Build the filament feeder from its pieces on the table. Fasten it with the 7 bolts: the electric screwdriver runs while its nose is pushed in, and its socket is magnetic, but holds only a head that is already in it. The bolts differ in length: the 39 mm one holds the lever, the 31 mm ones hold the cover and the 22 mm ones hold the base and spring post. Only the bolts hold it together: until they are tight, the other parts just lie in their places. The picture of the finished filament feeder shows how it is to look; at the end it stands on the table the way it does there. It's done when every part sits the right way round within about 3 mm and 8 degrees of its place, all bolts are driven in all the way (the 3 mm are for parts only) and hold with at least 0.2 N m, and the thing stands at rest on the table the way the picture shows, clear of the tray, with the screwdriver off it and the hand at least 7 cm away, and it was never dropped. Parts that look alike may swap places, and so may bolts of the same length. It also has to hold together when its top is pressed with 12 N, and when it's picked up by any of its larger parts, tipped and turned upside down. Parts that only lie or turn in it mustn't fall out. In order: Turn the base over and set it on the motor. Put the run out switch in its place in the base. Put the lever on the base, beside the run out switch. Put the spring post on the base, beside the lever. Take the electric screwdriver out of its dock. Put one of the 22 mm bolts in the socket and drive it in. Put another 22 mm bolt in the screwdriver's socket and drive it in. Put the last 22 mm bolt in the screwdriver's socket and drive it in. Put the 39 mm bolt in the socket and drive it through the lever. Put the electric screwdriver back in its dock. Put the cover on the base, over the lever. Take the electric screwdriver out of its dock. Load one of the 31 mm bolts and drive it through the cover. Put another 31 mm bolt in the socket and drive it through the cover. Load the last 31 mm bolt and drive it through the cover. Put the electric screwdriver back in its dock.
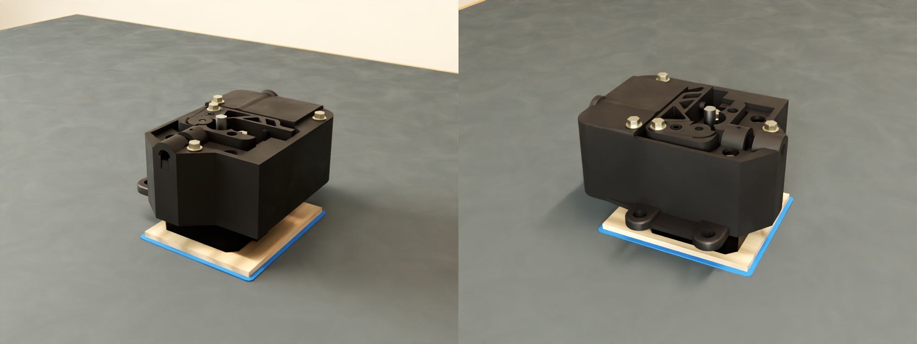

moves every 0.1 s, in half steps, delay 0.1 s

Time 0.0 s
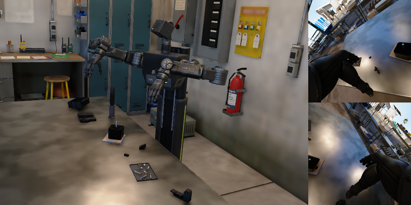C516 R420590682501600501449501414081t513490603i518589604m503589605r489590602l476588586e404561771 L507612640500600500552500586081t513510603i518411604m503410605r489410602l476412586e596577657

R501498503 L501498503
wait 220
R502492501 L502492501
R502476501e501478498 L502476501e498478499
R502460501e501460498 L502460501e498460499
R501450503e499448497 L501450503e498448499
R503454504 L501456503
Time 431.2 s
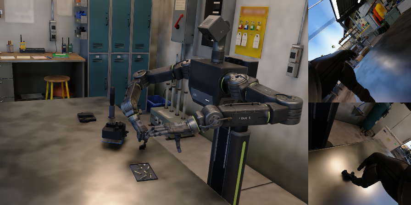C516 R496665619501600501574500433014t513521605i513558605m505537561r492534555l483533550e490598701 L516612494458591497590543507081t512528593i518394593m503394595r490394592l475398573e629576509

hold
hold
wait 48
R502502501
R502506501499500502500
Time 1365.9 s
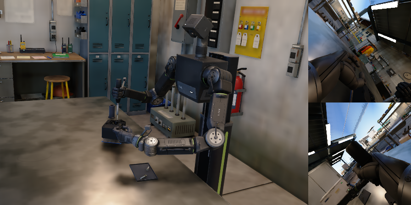C516 R466607652565492424425483437000t530552587i516529562m505528562r493523558l483523558e513635743 L469636594462483591592498538009t515475590i515445591m505463562r492466555l482467550e580636572

R503504499
R504504500
R504504500
R504504502
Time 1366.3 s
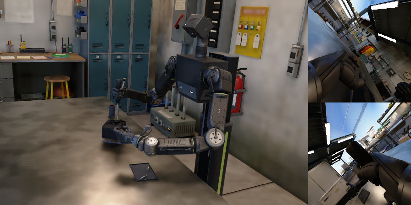C516 R466608652565493424425483437000t530552587i516529562m505528562r493523558l483523558e513635743 L469636594462483591592498538009t515475590i515445591m505463562r492466555l482467550e580636572

R502504501
R502504501
R502504501
R504504502
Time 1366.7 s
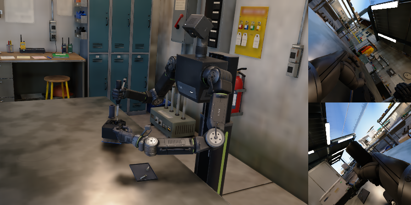C516 R466609652565493424425483437000t530552587i516529562m505528562r493523558l483523558e514635743 L469636594462483591592498538009t515475590i515445591m505463562r492466555l482467550e580636572

R504506502
R502508501
R502510501
R503510499
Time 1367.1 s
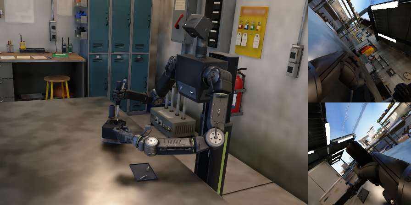C516 R466611652565493424425483437000t530552587i516529562m505528562r493523558l483523558e514636742 L469636594462483591592498538009t515476590i515445591m505463562r492466555l482467550e580636572

R503510499
Rr498511484
Ri502509482
hold
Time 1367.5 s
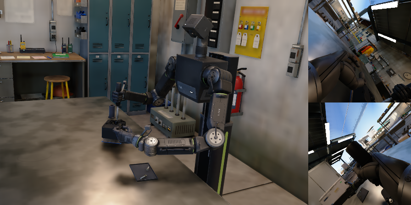C516 R466613652565493424425483437000t530552587i516529562m505528562r493523558l483523558e515636742 L469636594462483591592498538009t515475590i515445591m505463562r492466555l482467550e580636572

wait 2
Rt498511492r499511484
Rl498511480
hold
Rm499507480
hold
R504502502t499510494
R504506502m500507480
R502510501
R503510499
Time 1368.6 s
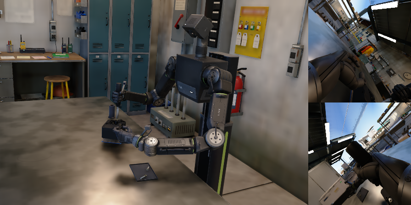C516 R466613652565493424425483437000t530552587i516529562m504528562r493523558l483523558e515637742 L469636594462483591592498538009t515476590i515445591m505463562r492466555l482467550e580636572

R503510499
R503510499
R502510501t498510494l499512480
R502512501
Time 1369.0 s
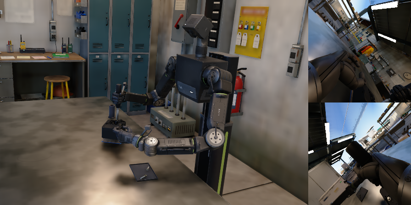C516 R466615652565493424425483437000t530552587i517529562m504528562r493523558l483523558e516637741 L469636594462483591592498538009t515475590i515445591m505463562r492466555l482467550e580636572

hold
hold
hold
hold
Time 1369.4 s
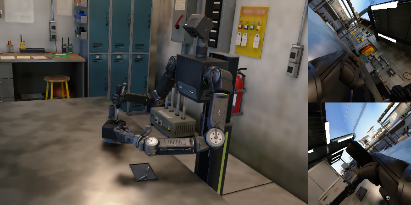C516 R466616652565494424425483437000t530552587i517529562m504528562r493523558l483523558e516637741 L469636594462483591592498538009t515475590i515445591m505463562r492466555l482467550e580636573

R501506503
Ri501510482
R501508503
hold
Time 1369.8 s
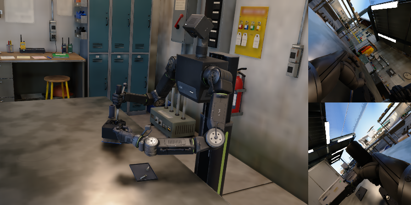C516 R466616652565494424425483437000t530552587i516529562m504528562r493523558l483523558e516637741 L469636594462483591592498538009t515476590i515445591m505463562r492466555l482467550e580636573

Rm500507480l498511480
hold
R499508502
hold
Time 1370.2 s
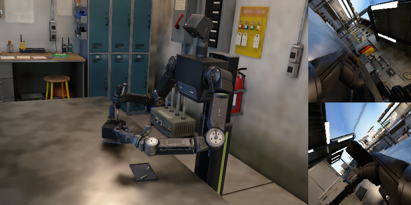C516 R466617652565494424425483436000t530552587i516529562m505528562r493523558l483523558e516637741 L469636594462483591592498538009t515476590i515445591m505463562r492466555l482467550e580636573

hold
hold
R501508503
hold
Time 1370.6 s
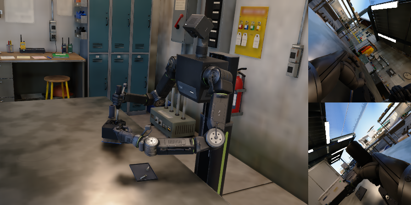C516 R466617652565494424425483436000t530552587i516529562m505528562r493523558l483523558e516637741 L469636594462483591592498538009t515475590i515445591m505463562r492466555l482467550e580636573

hold
hold
hold
R499508502l498511481
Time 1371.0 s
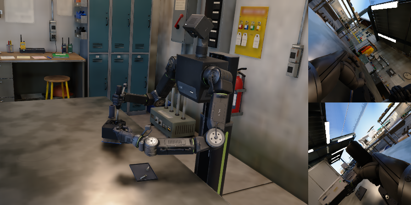C516 R466617652565494424425483436000t530552587i516529562m505528562r493523558l483523558e516637741 L469636594462483591592498538009t515475590i515445591m505463562r492466555l482467550e580636573

hold
hold
hold
hold
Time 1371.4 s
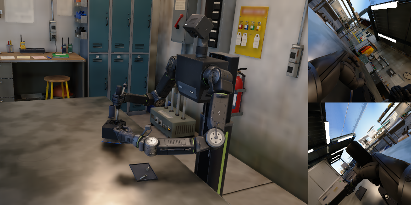C516 R466617652565494424425483436000t530552587i516529562m505528562r493523559l483523558e516637741 L469635594462483591592498538009t515475590i515445591m505463562r492466555l482467550e580636573

R501508503
hold
hold
hold
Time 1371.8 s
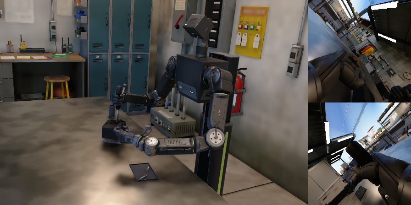C516 R466618652565494424425483436000t530552587i516529562m505528562r493523558l483523558e516638741 L469636594462483591592498538009t515476590i515445591m505463562r492466555l482467550e580636573

R499508502
hold
hold
hold
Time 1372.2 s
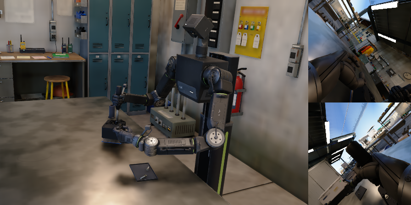C516 R466618652566494425425483436000t530552587i516529562m505528562r493523558l483523558e516638741 L469635594462483591592498538009t515476590i515445591m505463562r492466555l482467550e580636573

hold
R501508503
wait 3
Rl499512480
R499510502
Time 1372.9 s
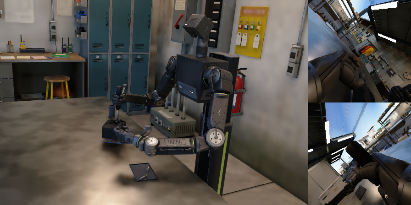C516 R466618652565495424425483436000t530552587i516529562m505528562r493523559l483523558e516638741 L469635594462483591592498538009t515475590i515445591m505463562r492466555l482467550e580636573

hold
R499508502
Rl498511480
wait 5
Re538542427
hold
hold
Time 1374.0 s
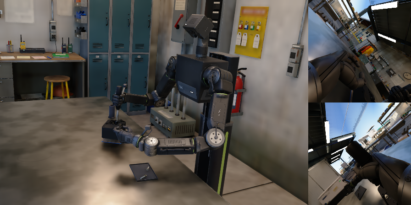C516 R466618652565495424425483436000t530552587i516529562m505528562r493523559l483523558e517639739 L469635594462483591592498538009t515476590i515445591m505463562r492466555l482467550e580636573

hold
R501506503
R500496504
R498486504t499510494
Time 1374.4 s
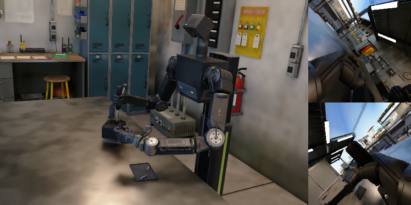C516 R466618652565495424425483436000t530552587i516529562m505528562r493523558l483523558e520642732 L469635594462483591592498538009t515475590i515445591m505463562r492466555l482467550e580636573

R499470502m499508481
R501458503
R501446503l498511481
R504448502
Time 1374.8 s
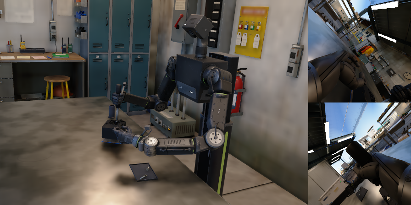C516 R466614652565493424425483437000t530552587i516529562m504528562r493523558l483523558e519642732 L468636594462483591592498538009t515475590i515445591m505463562r492466555l482467550e580636572

R502464501
R502482501m500508481
hold
hold
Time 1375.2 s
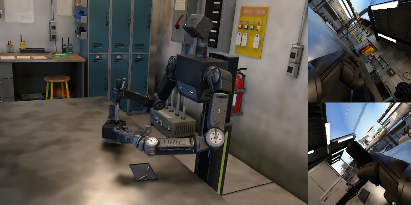C516 R466608652565493424425483436000t530552587i516529562m504528562r493523558l482523558e517641733 L469636594462483591592498538009t515476590i515445591m505463562r492466555l482467550e580636572

hold
Rt498511493
hold
Rm501508481
hold
hold
hold
Rl499512480
hold
Rm500508481
hold
hold
Ri502509482
hold
hold
hold
hold
Rm499508481l498511481
hold
hold
hold
hold
Rm500508481
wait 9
Rm501508481
Rl499512480
hold
hold
hold
Ri501510482m500508481
hold
Rl498511480
hold
Rt498511493
hold
hold
hold
Rm499508481
hold
hold
hold
hold
hold
Rm500508482
hold
hold
hold
hold
Rt498511492
hold
Rm501508481
hold
Rt498510494
Ri502509482
Rl499512480
hold
hold
Rm500508482
hold
hold
hold
hold
hold
hold
Rm499508482
hold
Rl498511481
hold
hold
Rr499511485
hold
Rm500508481
hold
hold
Rr499511484
hold
hold
hold
Rm501508482
Rt499510494
L504502495493504501500t499496500i500504500
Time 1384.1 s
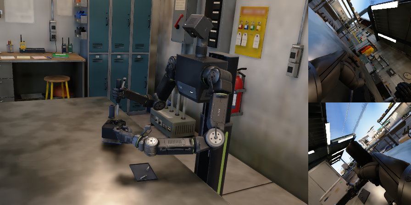C516 R466608652565493424425483436000t530553587i516529562m505528562r493524559l483523558e517641733 L469636594462483591592498538009t515475590i515445591m505463562r492466555l482467550e580636572

L510504489486508502500
Rl499512480 L516508477476512504500t500496500i500504500
L521512466468516507500i500503500
Rm500508481 L524514460462520506500
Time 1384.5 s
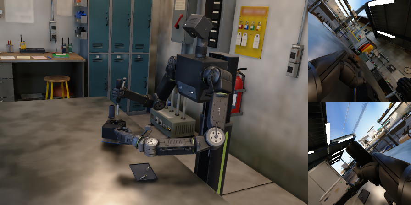C516 R466608652565493424425483436000t531552587i517529562m505528562r493524559l483523558e517641733 L470637592466491594594503534003t514472590i515449591m505463562r492466555l482467550e580635570

L526516457459522507500t500501499i500502499
L526518457456522508500t501494497i502508496m500500498r500500498l500500498
L526518457456522508500t502489494i503513493m500500497
Ri501510482 L527518458456522508500t501488494i502512494r500500498l501500498
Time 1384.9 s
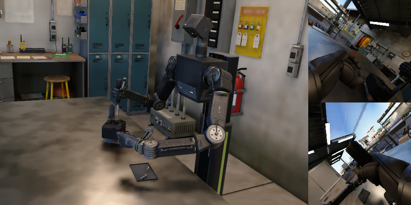C516 R466608652565493424425483436000t531552587i517529562m505528562r493524559l483523558e517641733 L474641585478512597597513521000t515468588i516455589m505463561r492466554l482467549e578630565

Rm499508482l498511480 L529516459456522508500t499504503i499494504m500500502r500500502l500500502
L527514458456522508500m500500502r500500502l500500502
L525514459456522508500
L526518459457522506500m500500501
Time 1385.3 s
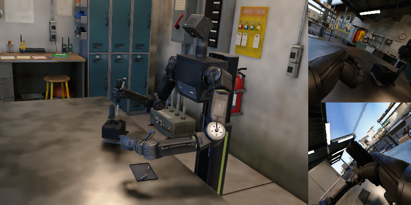C516 R466608652565493424425483436000t530552587i516529562m504528562r493524559l482523558e517641733 L479645578489536593598521504000t515469590i516452591m505463561r492466555l482467550e576625560

Rt498510493 L526520459457522506500
L528518460456522508500
L527518462456522508500
Rt498510494m500508481 L527516462456522508500
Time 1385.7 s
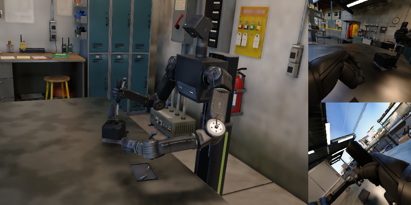C516 R466608652565493424425483436000t530553587i516529562m504528562r493524559l482523558e517641733 L484649571498557582596523486001t514470590i516451592m505463562r492466555l482467550e575620556

L527516462456522508500e497470479
L527518462456522508500
L526518464456522508500
L527518467456522508500
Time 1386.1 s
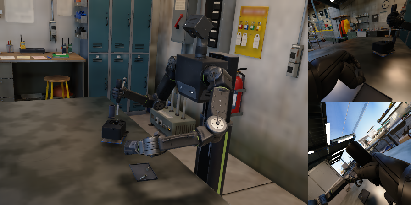C516 R466608652565493424425483436000t530552587i516529562m504528562r493524559l482523558e517641733 L488653564504576565592522468001t514470590i516451592m505463562r492466555l482467550e575616553

L527516467454522507500
L529516468454522507500
Rm501508481 L527518467457522506500
L526518466457522506500
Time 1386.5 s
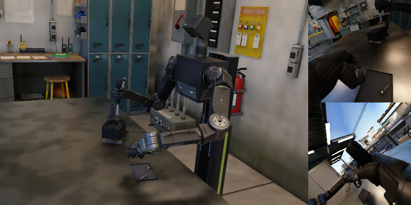C516 R466608652565493424425483436000t530552587i516529562m504528562r493524559l482523558e517641733 L493657557507590542586515452001t514470590i516451592m505463562r492466555l482467550e577612550

L526520464456522508500
Rr498511483 L528518465456522508500
L531520464456522508500
L529526468459520507500
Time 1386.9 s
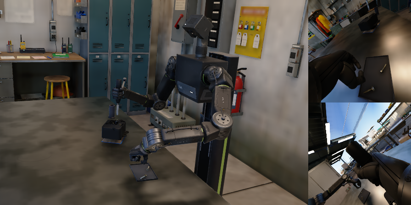C516 R466608652565493424425483436000t530552587i516529562m505528562r493524559l483523558e517641733 L497660551508598521580506440001t514470590i516451592m505463562r492466555l482467550e580610548

L527536468463518507500
Rm500508482 L519544478473514505500
L511548486483508503500
L507538495
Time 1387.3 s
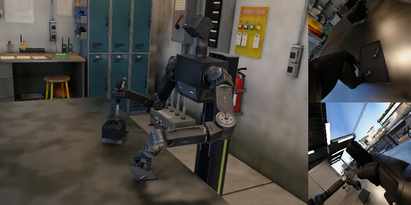C516 R466608652565493424425483436000t530552587i516529562m505528562r492523558l483523558e517641733 L501667545505600497573495432001t514470590i516451592m505463562r492466555l482467550e583609547

L503522499
hold
Ri502509482r499511484
hold
